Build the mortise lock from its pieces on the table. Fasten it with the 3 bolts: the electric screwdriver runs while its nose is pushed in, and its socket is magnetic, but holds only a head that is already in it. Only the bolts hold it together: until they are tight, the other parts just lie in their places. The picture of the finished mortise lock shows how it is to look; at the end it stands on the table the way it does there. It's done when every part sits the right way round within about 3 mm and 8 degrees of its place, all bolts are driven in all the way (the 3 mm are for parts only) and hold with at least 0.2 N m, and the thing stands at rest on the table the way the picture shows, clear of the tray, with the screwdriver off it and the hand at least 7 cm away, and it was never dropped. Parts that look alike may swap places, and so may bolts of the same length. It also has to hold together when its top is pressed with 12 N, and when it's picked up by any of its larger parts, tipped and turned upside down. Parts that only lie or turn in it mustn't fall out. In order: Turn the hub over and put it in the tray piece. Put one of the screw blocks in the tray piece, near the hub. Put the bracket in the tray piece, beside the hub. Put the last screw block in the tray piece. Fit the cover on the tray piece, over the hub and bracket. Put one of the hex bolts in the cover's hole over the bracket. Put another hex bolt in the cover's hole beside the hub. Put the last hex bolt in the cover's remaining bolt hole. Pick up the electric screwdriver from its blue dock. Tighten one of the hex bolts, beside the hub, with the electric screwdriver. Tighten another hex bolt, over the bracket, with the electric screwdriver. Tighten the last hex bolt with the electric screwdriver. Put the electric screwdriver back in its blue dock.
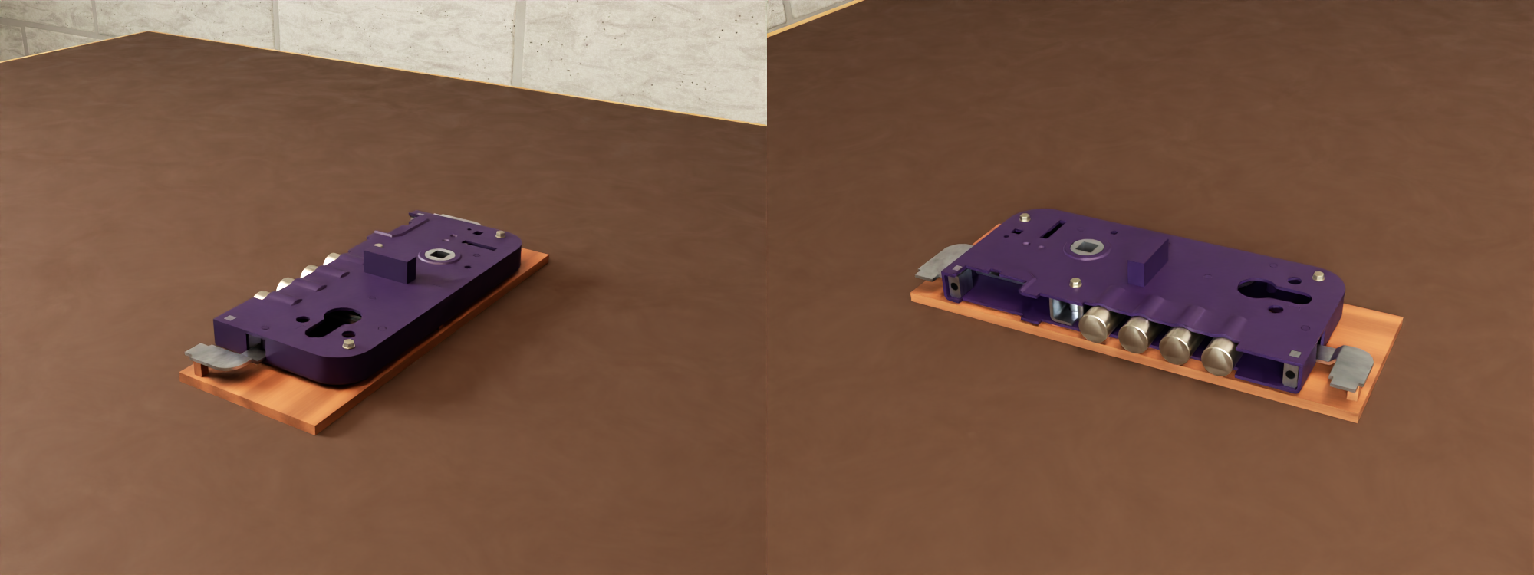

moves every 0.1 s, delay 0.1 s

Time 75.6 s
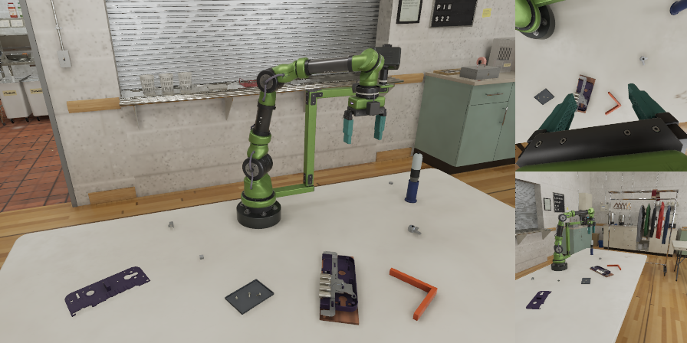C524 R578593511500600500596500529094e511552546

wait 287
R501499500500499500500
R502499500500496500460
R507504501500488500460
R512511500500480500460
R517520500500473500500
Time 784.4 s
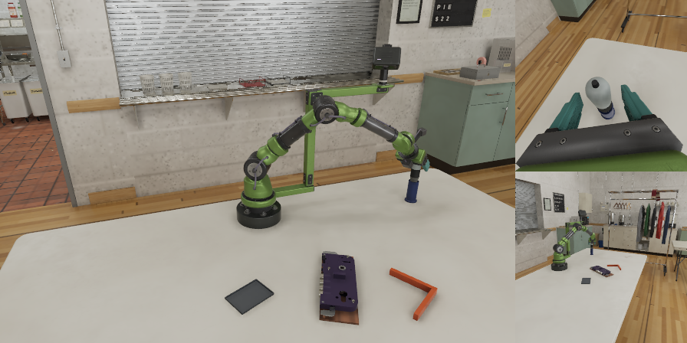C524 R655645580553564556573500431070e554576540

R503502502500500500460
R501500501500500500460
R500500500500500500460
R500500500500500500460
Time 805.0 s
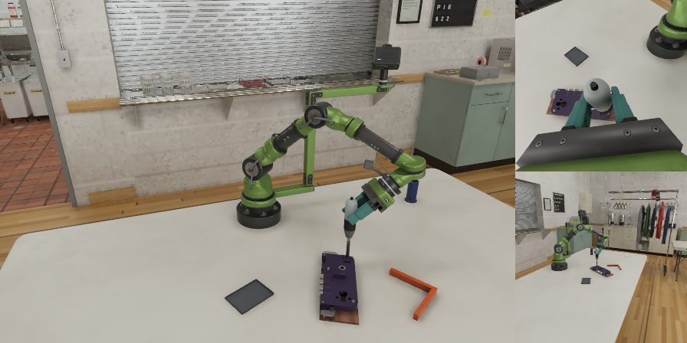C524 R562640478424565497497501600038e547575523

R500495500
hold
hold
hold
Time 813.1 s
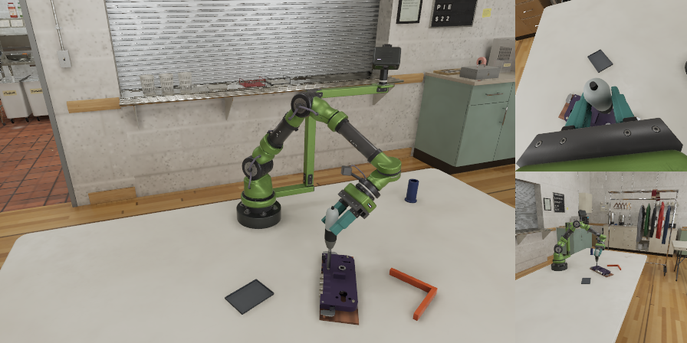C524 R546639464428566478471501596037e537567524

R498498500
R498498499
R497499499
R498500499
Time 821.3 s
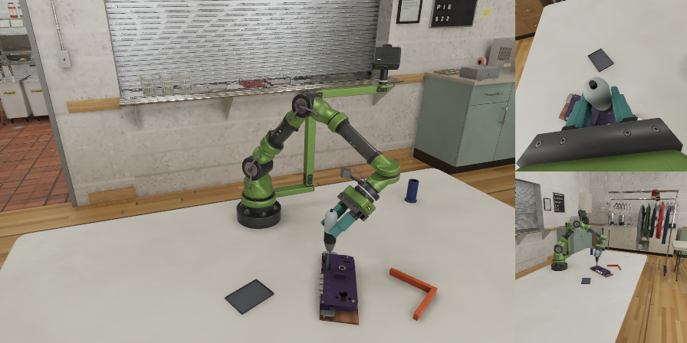C524 R545641463428566478471501596037e537568524

R499497500
R499495500
R499493500500500501500
R500493500
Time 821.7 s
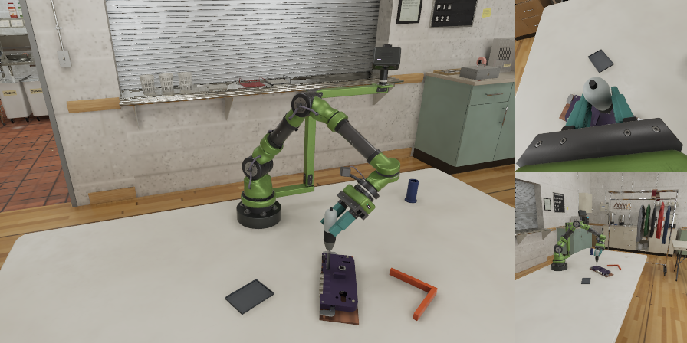C524 R545639463428565478471501596037e537567525

hold
hold
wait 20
R500498500
R501496501
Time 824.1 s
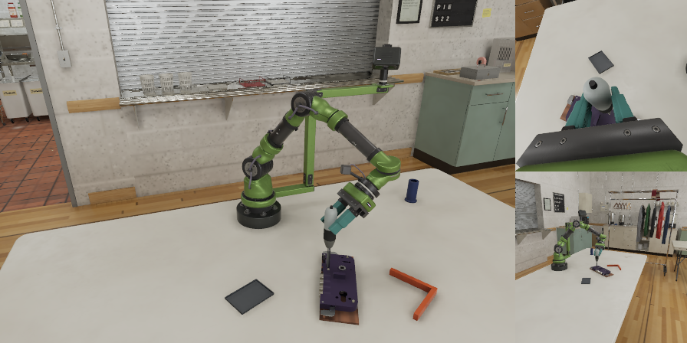C524 R545638463428565478471501596037e537567525

R502494499
R505492492500500501500
R507491483
R509492470
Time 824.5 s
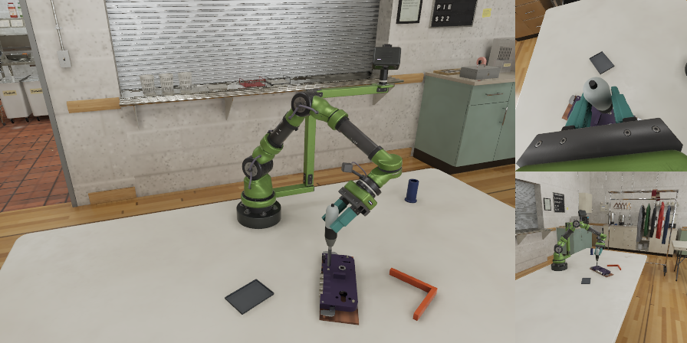C524 R547636461427565478471501596037e538569523

R511494460
R511496455
R511497455
R510498459
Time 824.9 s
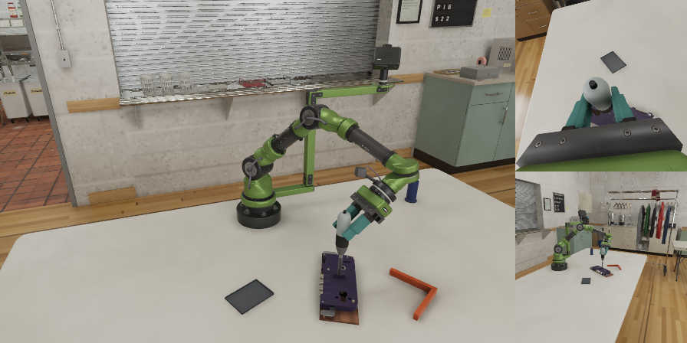C524 R551633443427565478472500596037e545581512

R510501466
R506503479
R503503490
hold
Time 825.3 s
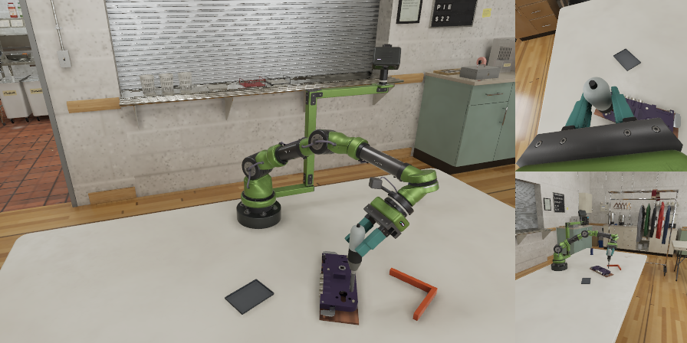C524 R555634432427565478471501596037e549593505

R500500499
hold
hold
hold
hold
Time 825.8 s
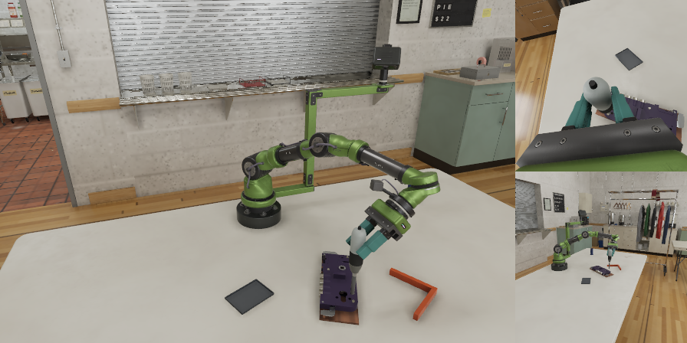C524 R555635431427565478471501596037e549593505

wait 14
R501502500
R502506499
R503507498499500500500
R503506497
R502504498499500499500
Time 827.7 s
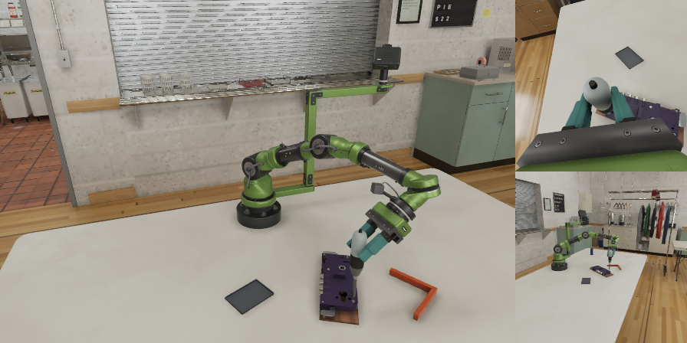C524 R556637430427565477471501596037e549596504

R500504500
R500503500
hold
R500501500
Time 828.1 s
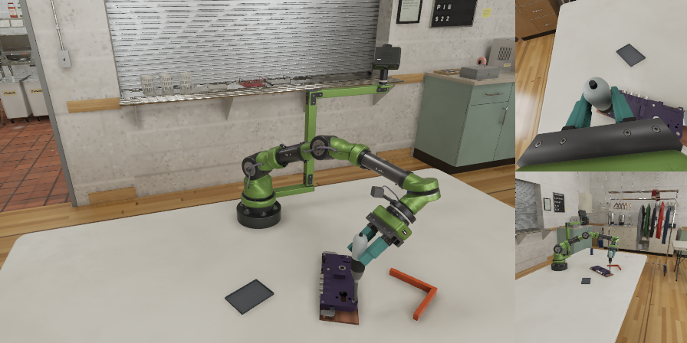C524 R556639430428565477471502596037e549595504

R500502500
hold
R500502500
R500503500
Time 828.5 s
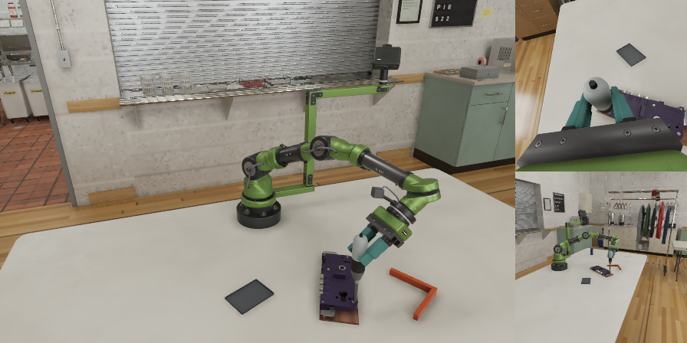C524 R556639430428565477471502596037e549596504

R499504500
R499504500
R499504500
R500505501
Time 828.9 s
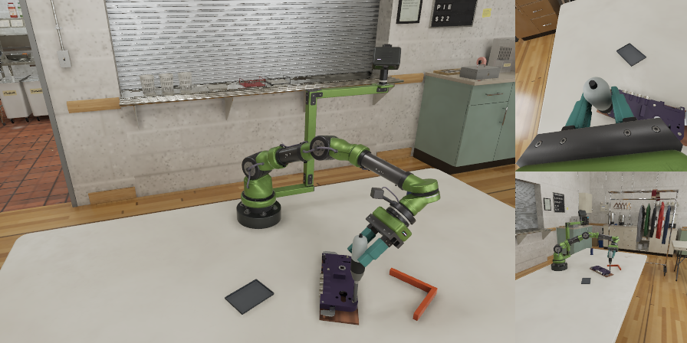C524 R556640430428565476471503596037e549595504

hold
R501505502
R502505501
hold
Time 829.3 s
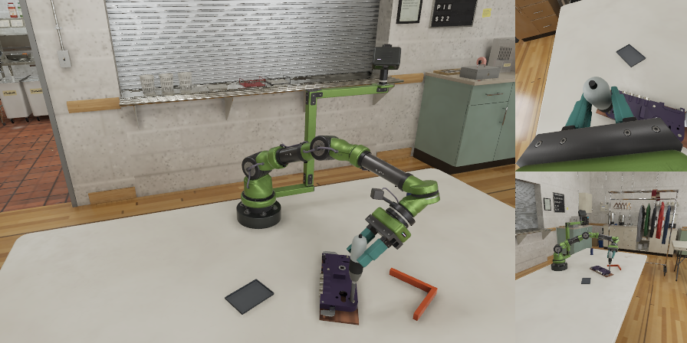C524 R556640430427565477471502596037e549596504

hold
Re505501505
hold
hold
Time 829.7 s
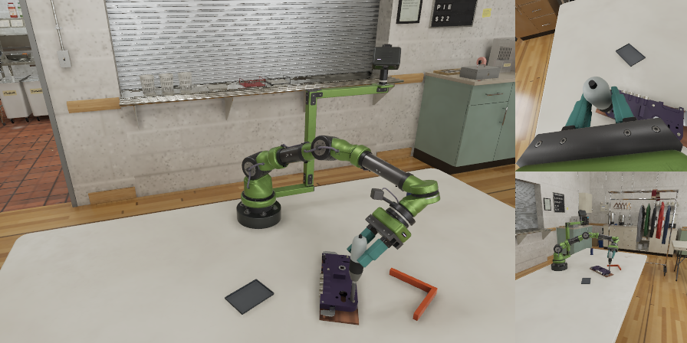C524 R556640430427565477471502596037e551596505

hold
R501502499
R501501499
R501500499
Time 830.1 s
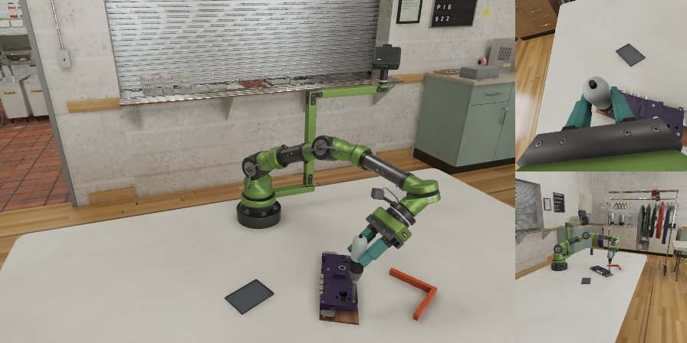C524 R556640430428565478471501596036e551596505

R500499499
R500500499
hold
R501500499
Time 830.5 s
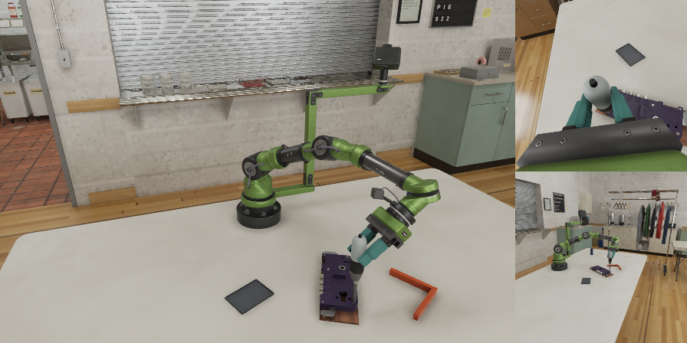C524 R556640430428565478471501596036e551596505

R501501499
R501502499
R500503499
R500503499
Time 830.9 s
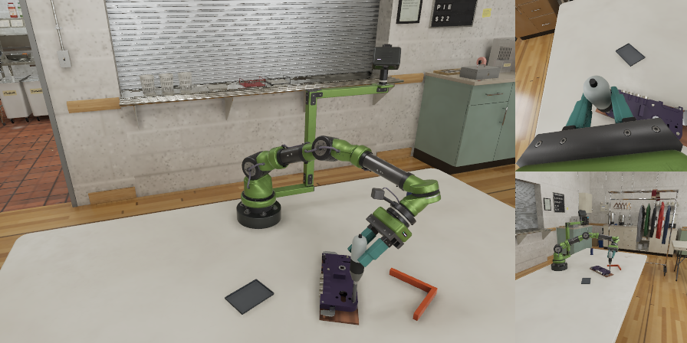C524 R556640430428565478471501596036e551597505

R500503499
hold
R501503499
hold
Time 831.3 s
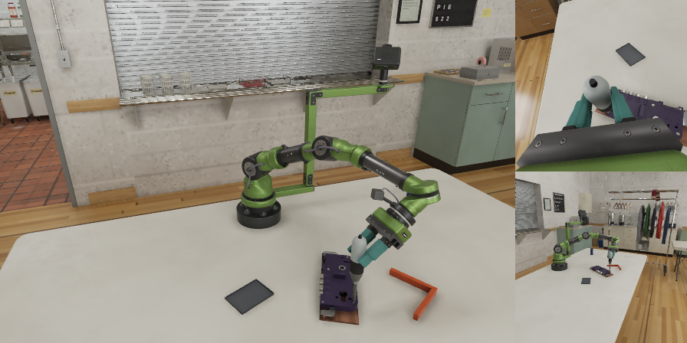C524 R556640430428565478471501596036e551596505

hold
hold
hold
hold
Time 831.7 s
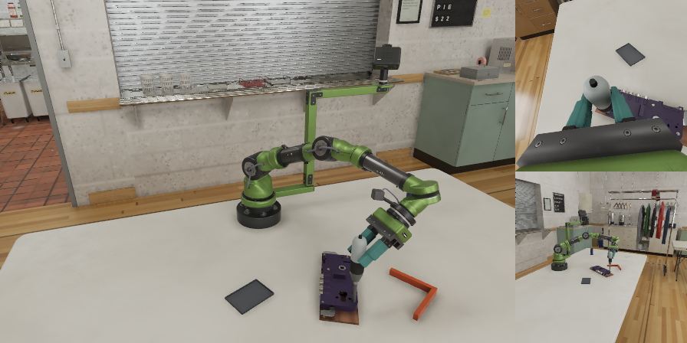C524 R556640430427565478471501596036e551597505

R500502499
R500500499
R500498499
R500497499
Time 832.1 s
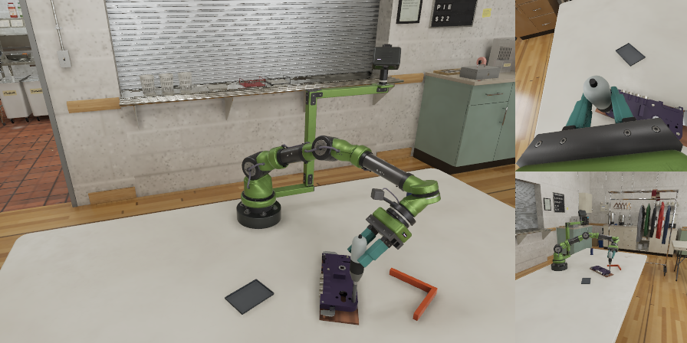C524 R556640430428565478471501596036e551596505

R501495499
R501494499
hold
R501498500
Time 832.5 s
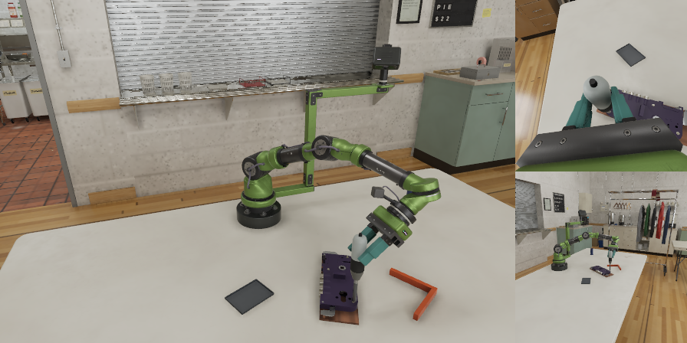C524 R556639430428565477471502596036e551596505

R502499500
R501501500
hold
R500501500
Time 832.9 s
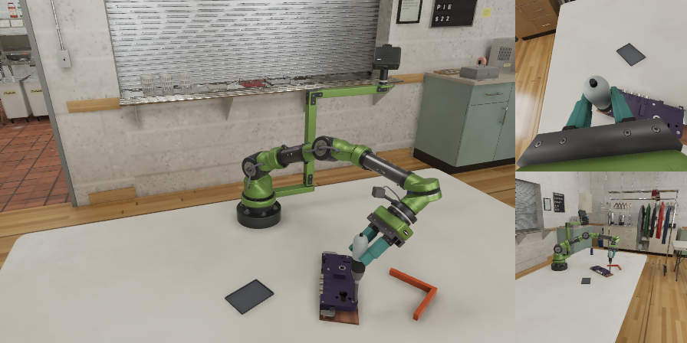C524 R557639430428565477471502596036e551597505

R500501500
R500502500
hold
R500502501
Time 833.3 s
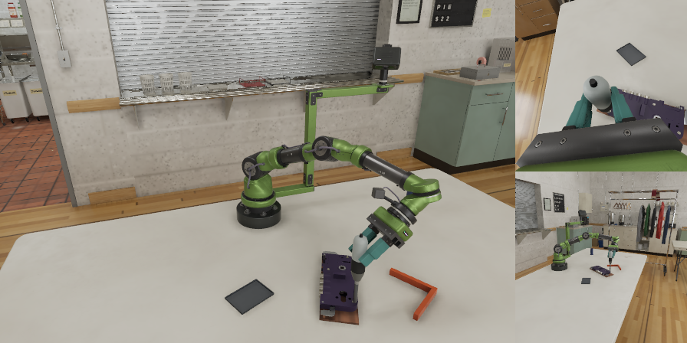C524 R557639430428565477471502596036e551597505

R500503501
hold
R500504500
hold
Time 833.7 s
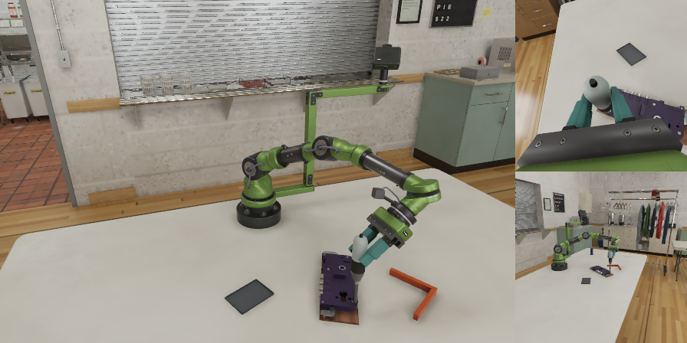C524 R557640430428565477471502596036e551597505

R500504500
R501504501500500500500
hold
R501504501
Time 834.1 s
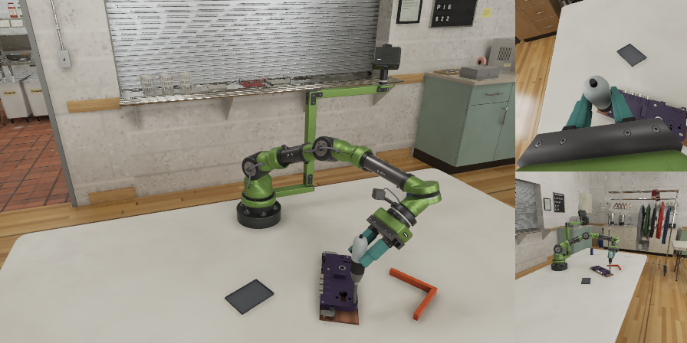C524 R557640430427564476471503596036e551597505

hold
R502504501501500498490e504502503
hold
hold
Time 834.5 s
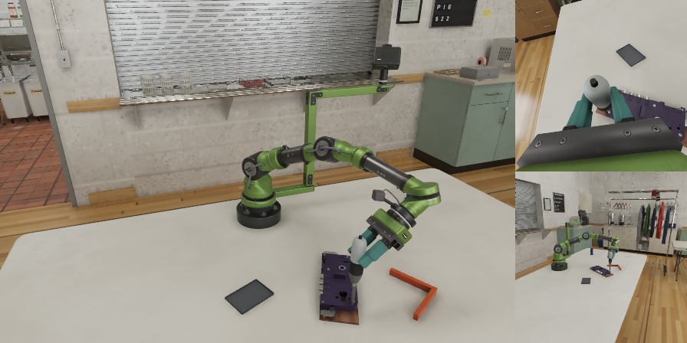C524 R557641430427564477471502596035e553598506

R501500500
R501498500
R501496500
R501495500
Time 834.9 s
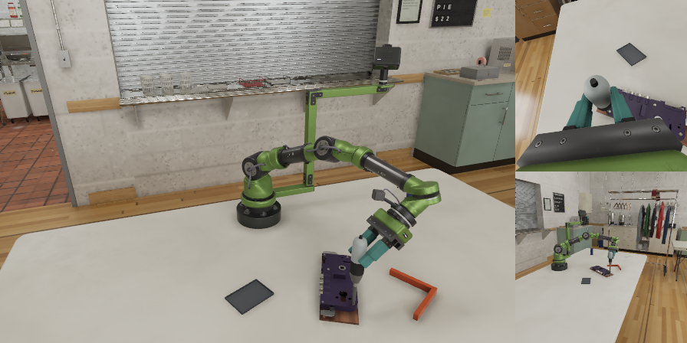C524 R557641430427565476471502596035e552598506

R500494501
R499495500
R499497500
R498498501
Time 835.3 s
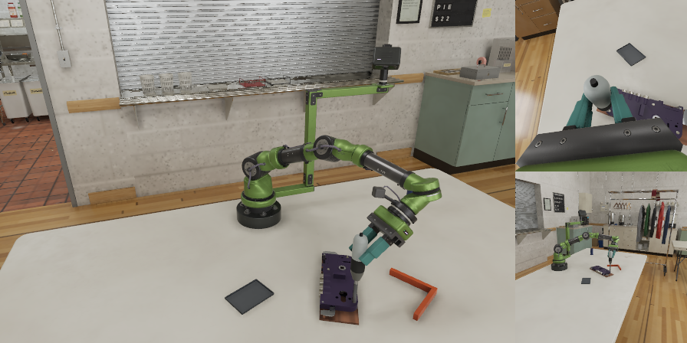C524 R557639430428565477471502596035e552597506

R498499502
hold
R500501500
R500502500
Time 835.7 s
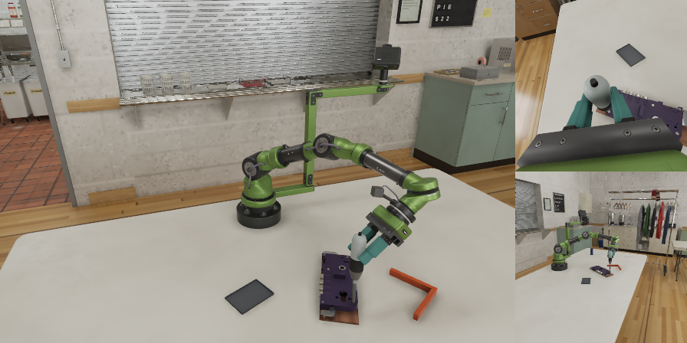C524 R556639430428565477471502596035e552596506

R500502500
R500501501
R500501501
R500502500
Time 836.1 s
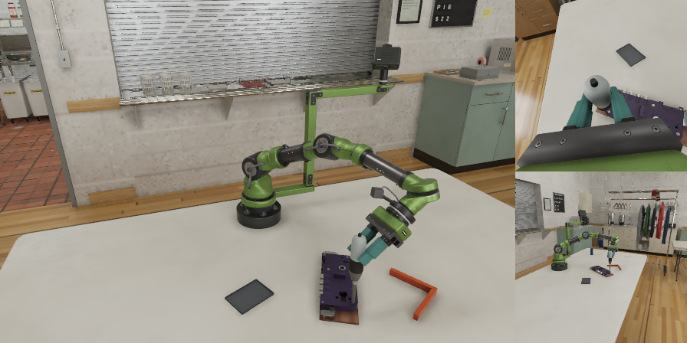C524 R556639431428565476471502596035e552596507

R501503500
hold
R500504500
hold
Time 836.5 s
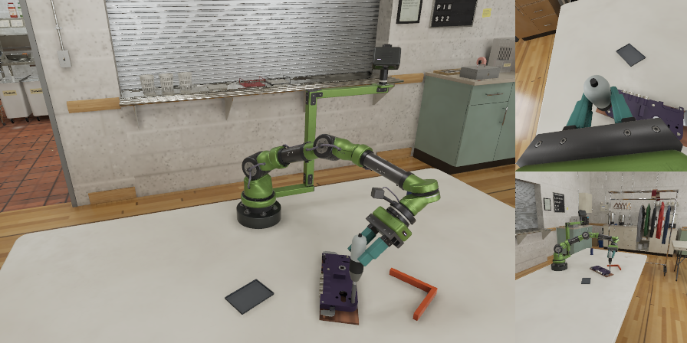C524 R556640431427565476471502596035e552596506

R500504500
hold
hold
R501502500
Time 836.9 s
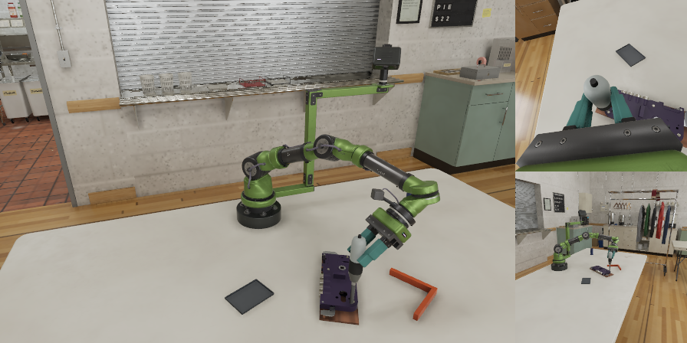C524 R556640431427564477471502596035e552597506

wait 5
R501503500
hold
R501504500
hold
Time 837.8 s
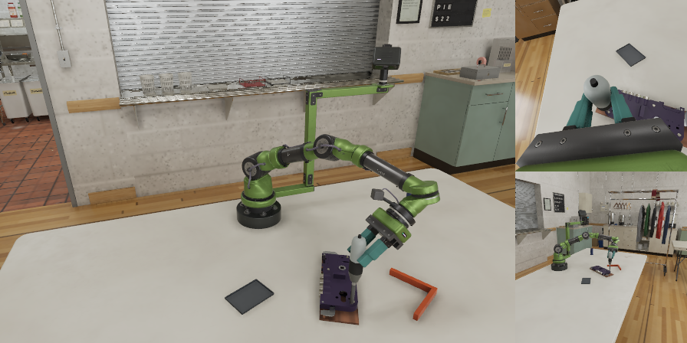C524 R556641431427564477471502596034e552597506

hold
R501503500
hold
R500503500
R501503500
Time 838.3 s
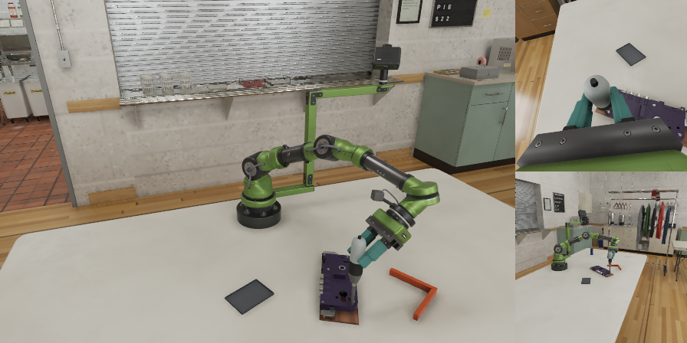C524 R556641431427564477471502596035e552597506

R501503500
hold
hold
R501504500
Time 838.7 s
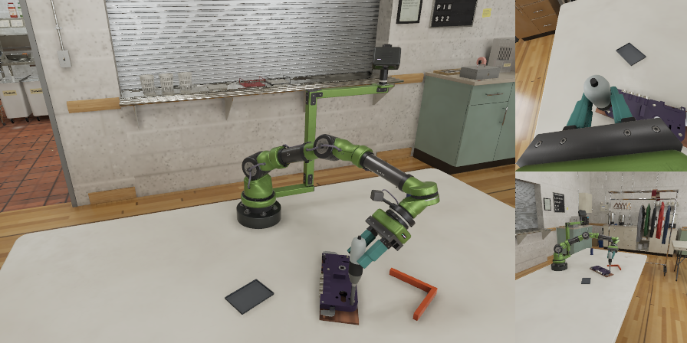C524 R556641431427564476471502596035e552597507

hold
hold
hold
hold
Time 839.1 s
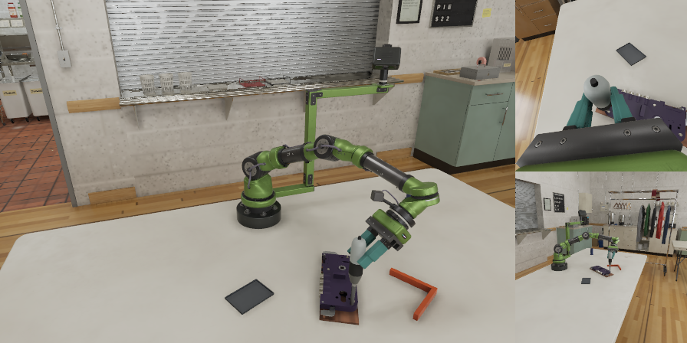C524 R556642431427564476471502596035e552597506

hold
hold
hold
hold
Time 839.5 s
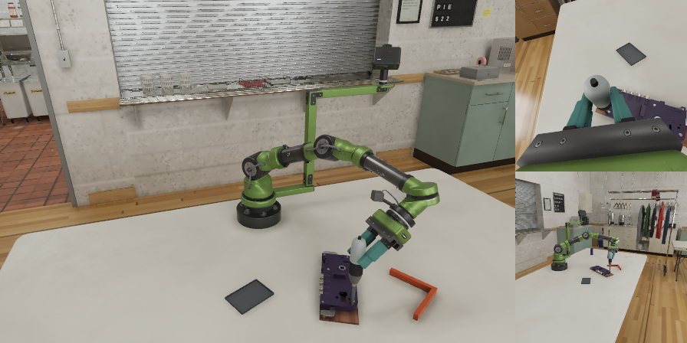C524 R556642431427564476471502596035e552597506

hold
hold
hold
hold
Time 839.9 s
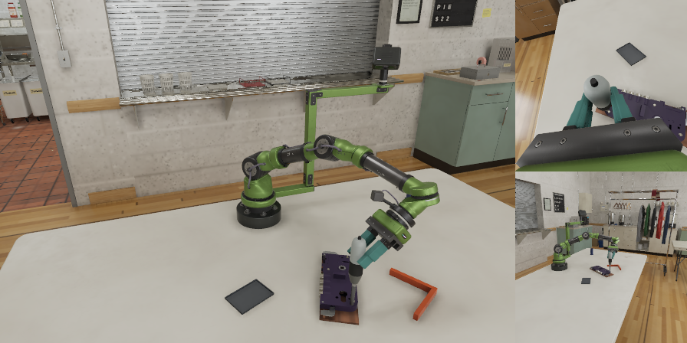C524 R556642431427564476471502596035e552597506

hold
hold
hold
hold
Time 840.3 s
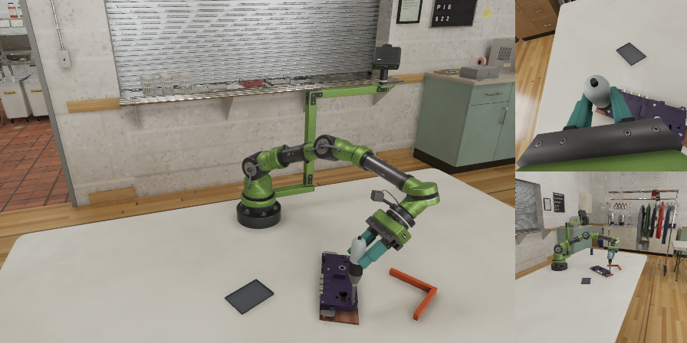C524 R556642431427564476471502596035e552597506

hold
hold
hold
hold
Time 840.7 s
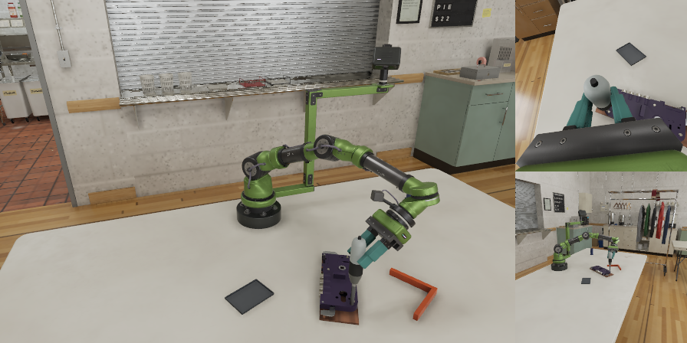C524 R556642431427564476471502596035e552597506

R500503500
hold
hold
hold
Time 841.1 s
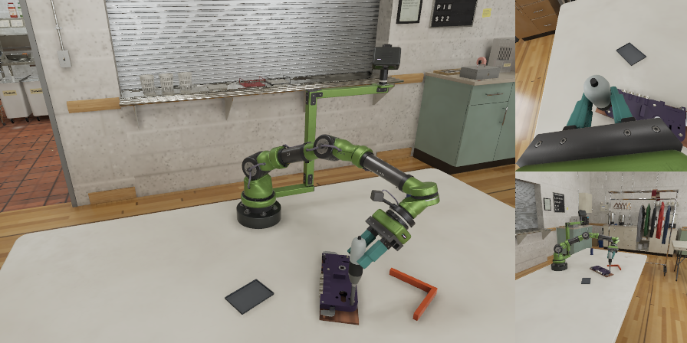C524 R556641430427564476471502596035e552597506

hold
hold
hold
hold
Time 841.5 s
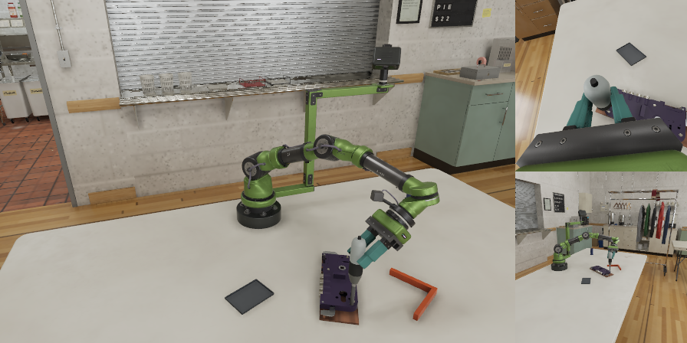C524 R556641430427564476471502596035e552597506

hold
hold
hold
R501504500
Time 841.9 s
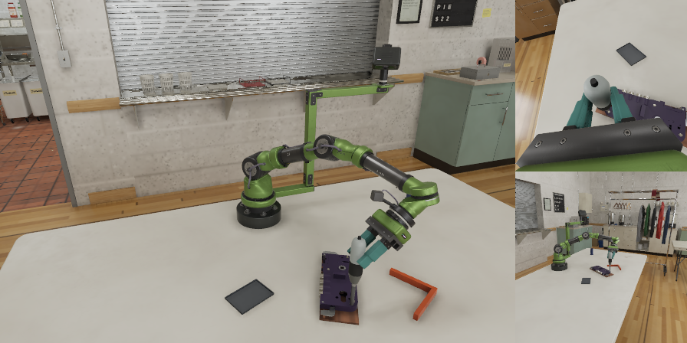C524 R556641430427564476471502596035e552597506

hold
hold
hold
hold
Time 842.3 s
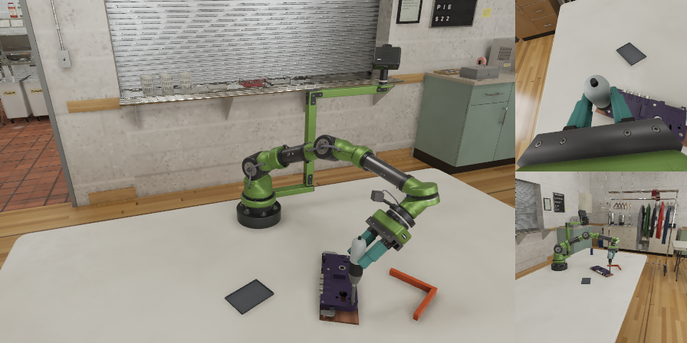C524 R556642430427564476471502596035e552597506

hold
hold
hold
hold
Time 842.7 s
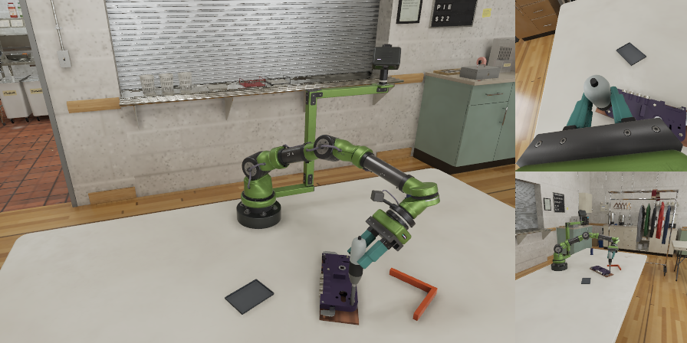C524 R556642430427564476471502596035e552597506

hold
hold
hold
hold
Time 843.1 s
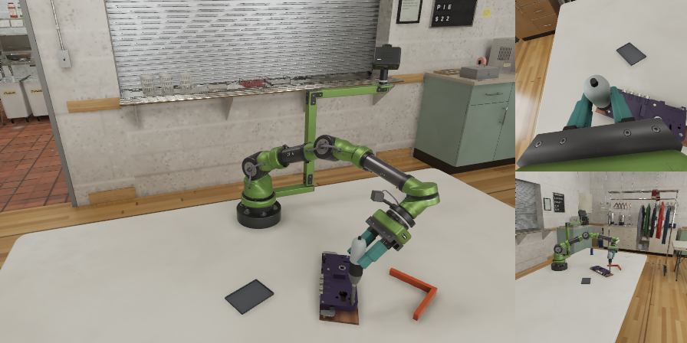C524 R556642430427564476471502596035e552597506

hold
hold
hold
hold
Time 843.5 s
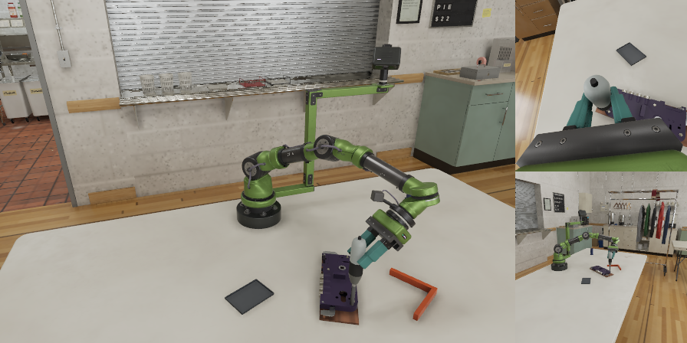C524 R556642430427564476471502596035e552597506

hold
hold
hold
hold
